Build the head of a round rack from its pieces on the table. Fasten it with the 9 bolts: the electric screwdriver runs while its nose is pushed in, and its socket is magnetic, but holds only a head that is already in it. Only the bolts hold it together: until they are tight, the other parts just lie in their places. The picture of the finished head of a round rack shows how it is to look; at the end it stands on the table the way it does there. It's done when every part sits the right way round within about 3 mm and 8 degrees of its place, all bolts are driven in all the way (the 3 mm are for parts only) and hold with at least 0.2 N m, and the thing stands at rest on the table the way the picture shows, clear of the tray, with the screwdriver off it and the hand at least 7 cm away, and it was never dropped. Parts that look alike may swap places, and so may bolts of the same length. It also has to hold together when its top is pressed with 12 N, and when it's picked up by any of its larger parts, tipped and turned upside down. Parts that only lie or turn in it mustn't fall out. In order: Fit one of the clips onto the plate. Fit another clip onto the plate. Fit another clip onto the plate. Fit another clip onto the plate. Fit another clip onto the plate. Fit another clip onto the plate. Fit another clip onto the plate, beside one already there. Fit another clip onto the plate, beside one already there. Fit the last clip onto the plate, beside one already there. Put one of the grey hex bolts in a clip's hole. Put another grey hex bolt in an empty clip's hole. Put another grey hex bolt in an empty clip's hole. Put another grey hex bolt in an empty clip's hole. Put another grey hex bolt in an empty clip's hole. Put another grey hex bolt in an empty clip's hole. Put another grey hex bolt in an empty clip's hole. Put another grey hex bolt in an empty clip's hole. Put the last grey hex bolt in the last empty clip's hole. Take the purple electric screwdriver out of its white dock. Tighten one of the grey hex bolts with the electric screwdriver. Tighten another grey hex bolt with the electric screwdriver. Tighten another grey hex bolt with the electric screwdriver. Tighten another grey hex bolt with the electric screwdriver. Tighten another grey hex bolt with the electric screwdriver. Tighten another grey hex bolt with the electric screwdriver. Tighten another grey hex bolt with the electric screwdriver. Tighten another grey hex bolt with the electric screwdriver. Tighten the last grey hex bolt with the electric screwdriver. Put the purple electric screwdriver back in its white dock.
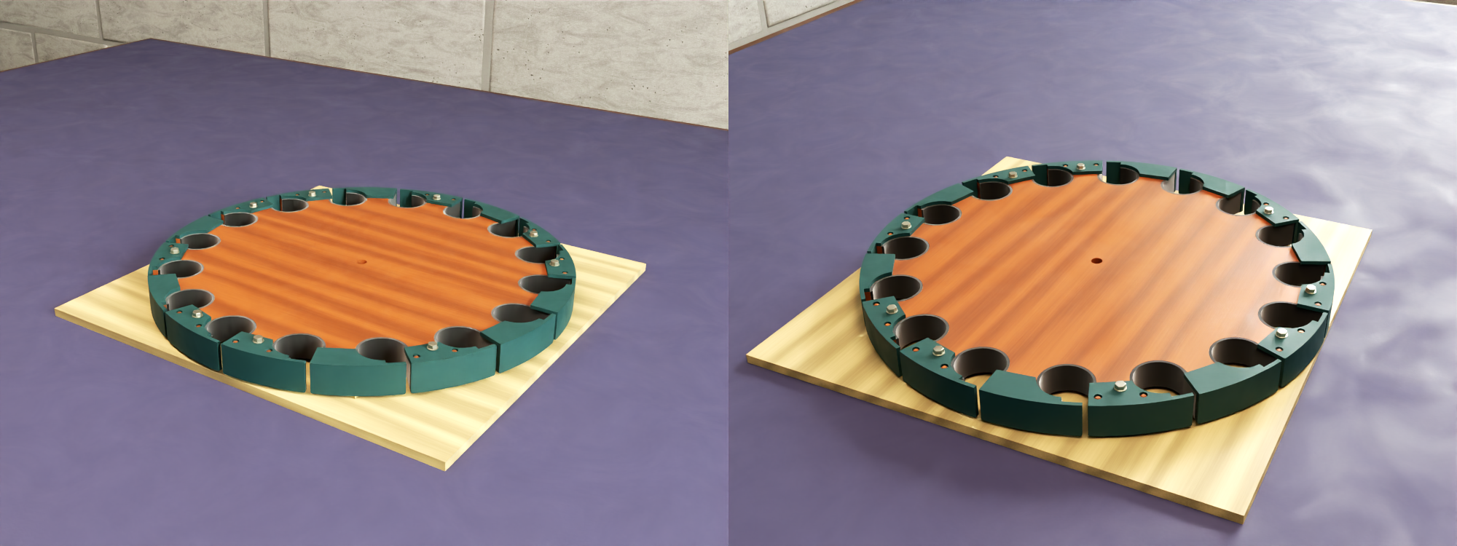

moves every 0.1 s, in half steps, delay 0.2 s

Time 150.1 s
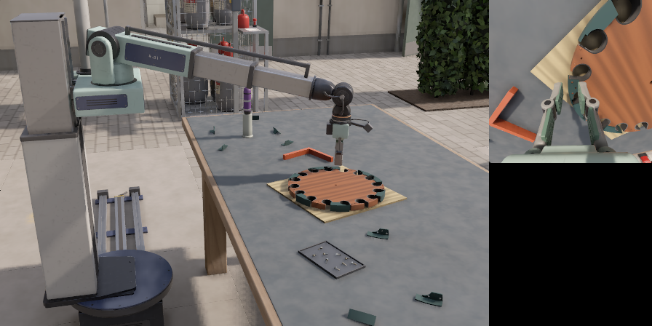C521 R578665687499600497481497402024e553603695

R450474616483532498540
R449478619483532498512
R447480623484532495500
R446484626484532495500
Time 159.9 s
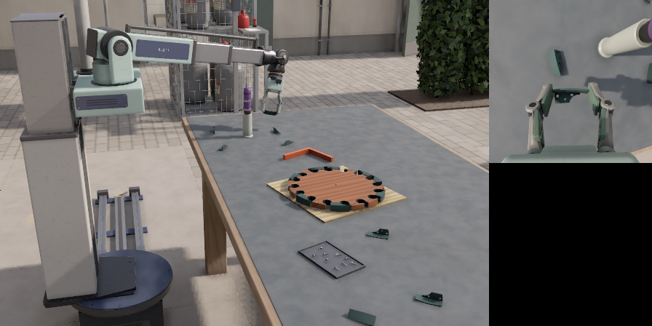C521 R531660809484594469403479486056e518603814

R562494388535490513500
R562494388535488513500
R561494387535488510500
R557494384535488510500
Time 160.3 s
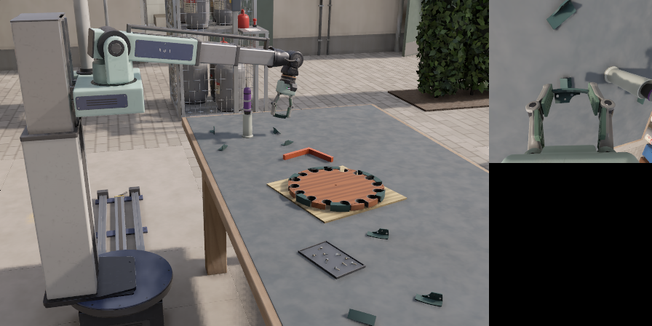C521 R541658790478597487406475476056e530600789

R555494383535490510500
R555498381537490509500
R554502379537488509500
R554504379536488508500
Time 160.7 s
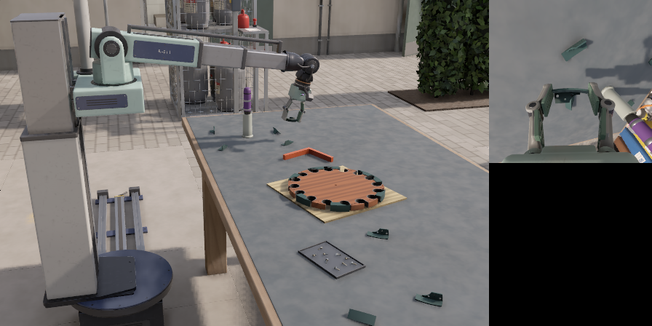C521 R550658771472596506410476464056e541599763

R555506383536488508500
R555510388538490507500
R553512389538490507500
R552516387540490506500
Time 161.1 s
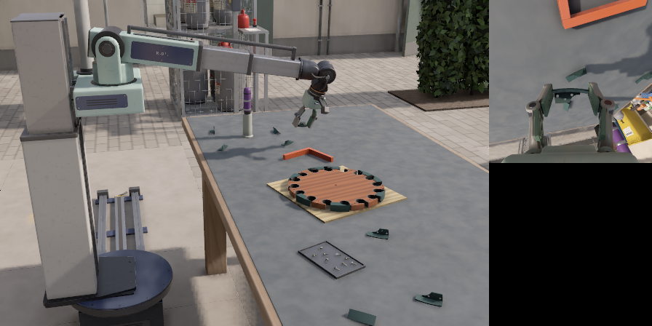C521 R559658752467591524413481454056e553602738

R554518382540490506500
R554522382540490506500
R556526382540490503500
R551536394538492502500
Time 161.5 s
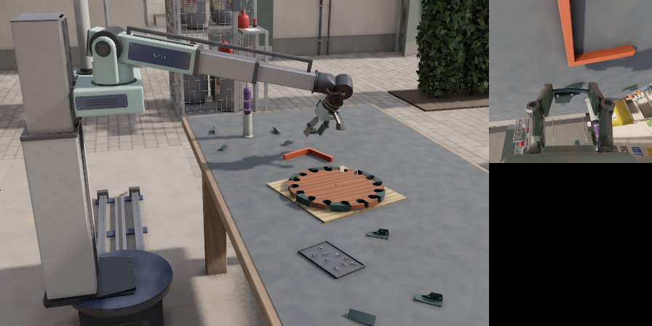C521 R568661733462583542417490445056e564610712

R545546411530494502500
R533550439522496502500
R518550467
R507540487
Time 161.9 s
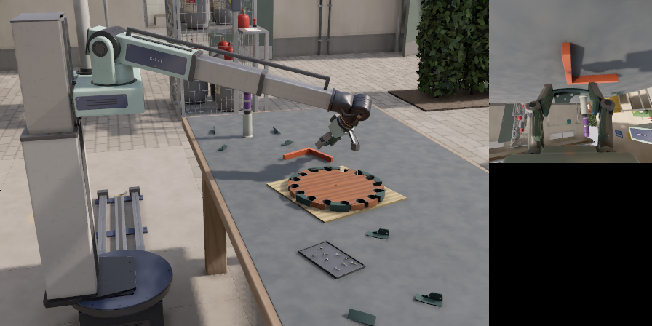C521 R576668718459573555419500441056e574621691

hold
hold
hold
hold
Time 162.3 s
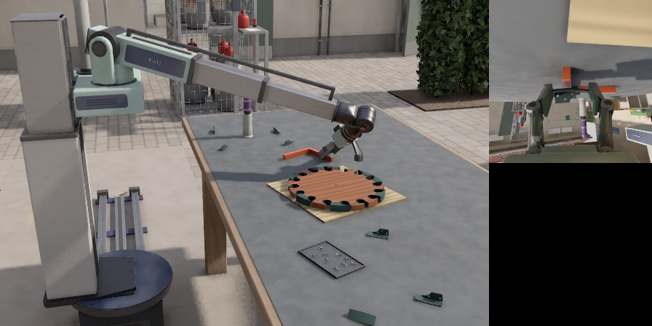C521 R577672716459572556419501441056e575626689

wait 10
R500502500
R501506502
R499510503500502500500
R499510503
R498508501
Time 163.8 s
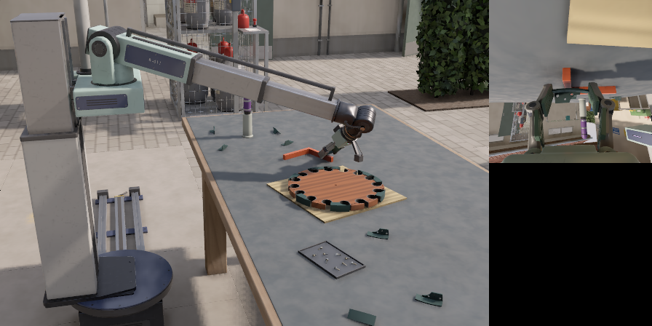C521 R577673716459572556419500441056e575626689

R500504500
R500502500500500500516
hold
hold
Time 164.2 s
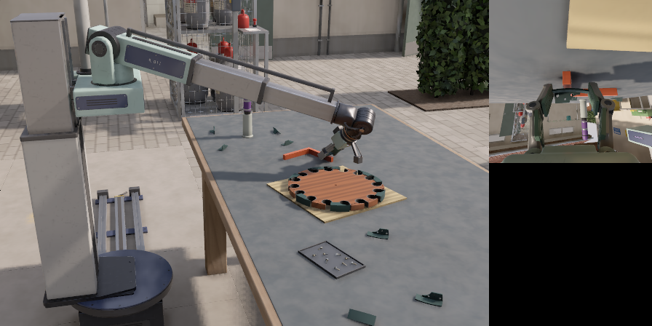C521 R576674716459572557419500441056e575627689

hold
hold
hold
hold
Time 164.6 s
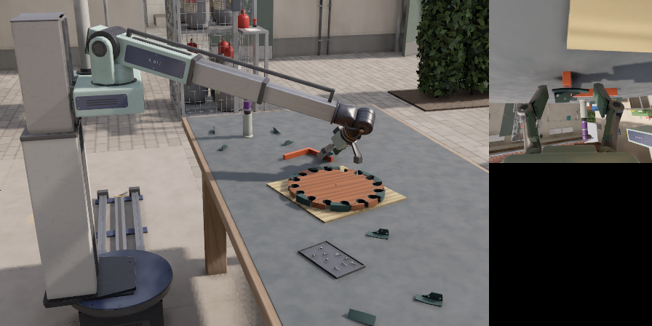C521 R576674717459572557419500441072e575627689

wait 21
R500500500496500497500
R500500500493500495500
R498498501485500490500
R499498503478500485500
R497496504473500480500
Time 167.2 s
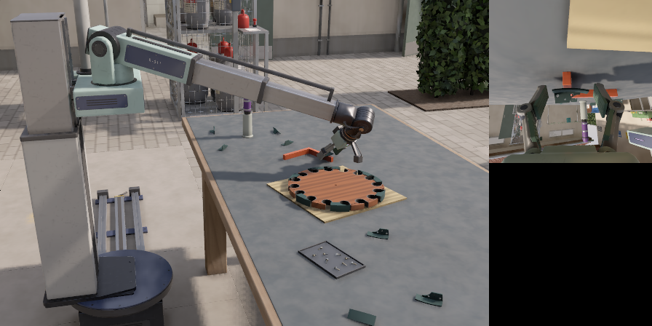C521 R576674717461575554419500441072e574626690

R497496504470500478500
R497496504467500477500
R499496503464500476500
R499496503464500476500
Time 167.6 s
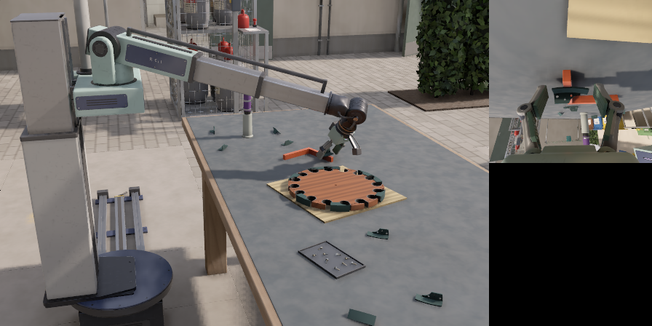C521 R576674717470586541419500441072e568619698

R497496504465500474500
R496496505465500474500
R497496504465500474500
R497496504464500476500
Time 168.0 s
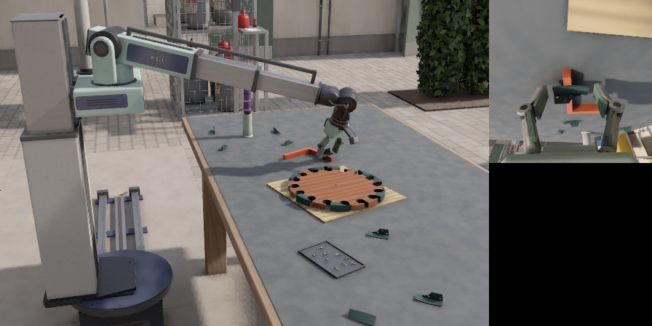C521 R576673718483596522419500441072e560614708

R498498505464502476500
R498498505466502475500
R496498505466500475500
R497498504466500475500
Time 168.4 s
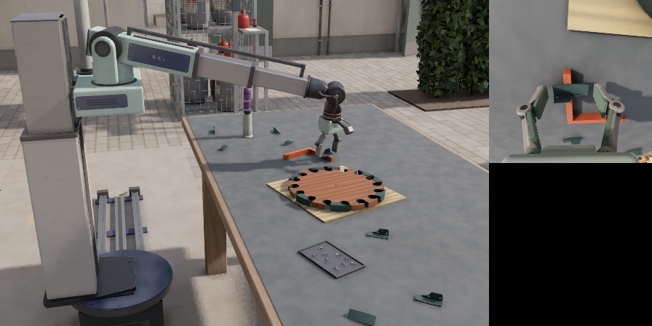C521 R575673718497600502418499442072e552611718

R497498504465500474500
R497500504465500474500
R495500503465500474500
R496502505464500476500
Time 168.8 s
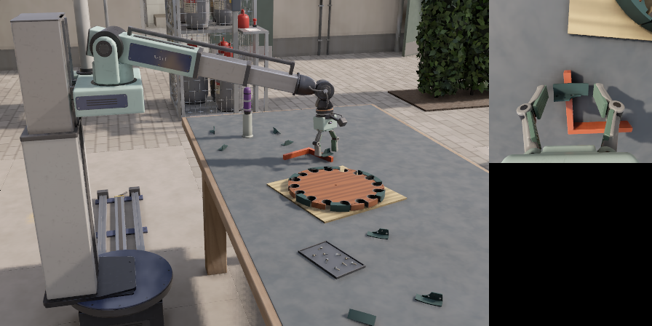C521 R575673719511598483418499442072e543612729

R498500505464500476500
R498500505466500475500
R497500504466500475500
R496502505466500475500
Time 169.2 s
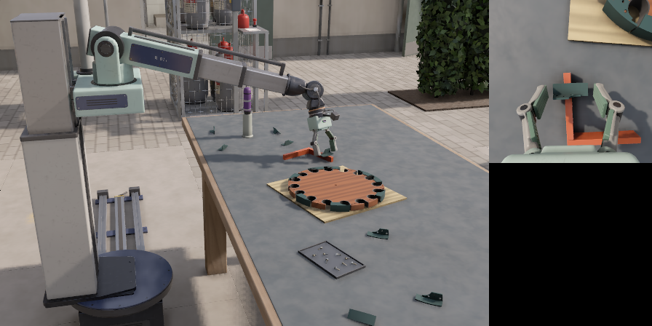C521 R575673719524590464418499443072e536616739

R497502504465500474500
R497502504466500475500
R498500501470500478500
R499500503474500482500
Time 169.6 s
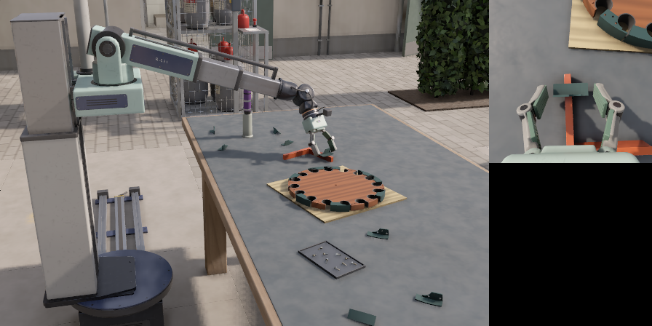C521 R574673720536577447418500443072e529622747

R499502503479500486500
R499502503485500490500
hold
R500500500496500497481
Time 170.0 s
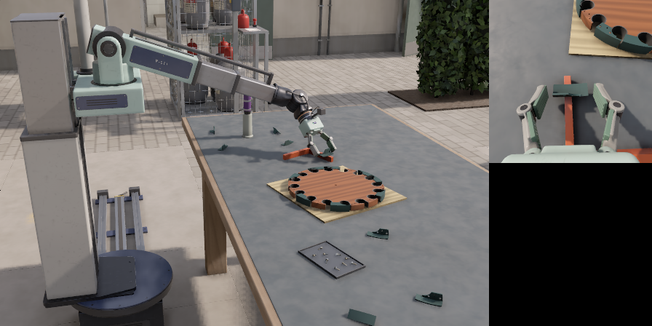C521 R574673720543566438418499443072e526628752

hold
hold
hold
hold
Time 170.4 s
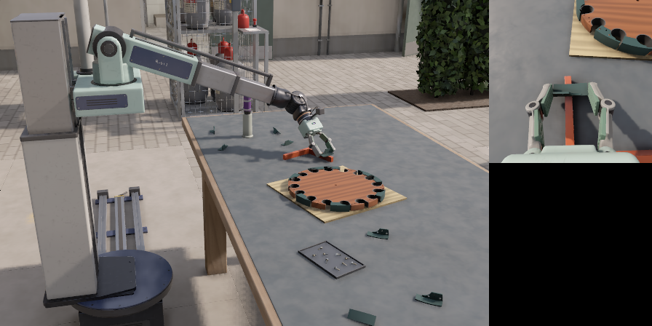C521 R574673720543564437418499443056e525628753

R500500500500500500495
hold
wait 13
R497490499501500502500
R496470500498498505500
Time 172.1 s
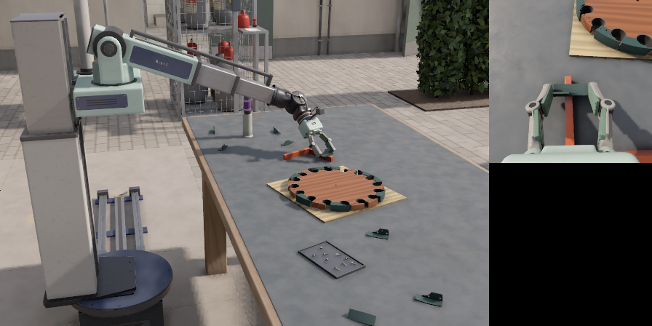C521 R574673720543564437418499443056e525628753

R487458498497492520500
R477458496494484540500
R466468496492476557500
R458478498492470568500
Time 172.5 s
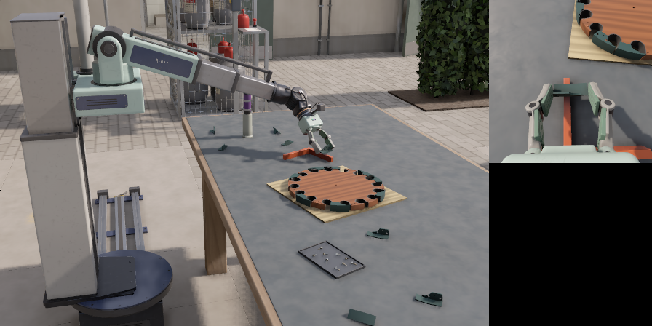C521 R572668720540567438421491440056e525622752

R452486499495466574500
R448492497497464577500
R446496498501462577500
R445496500504460578500
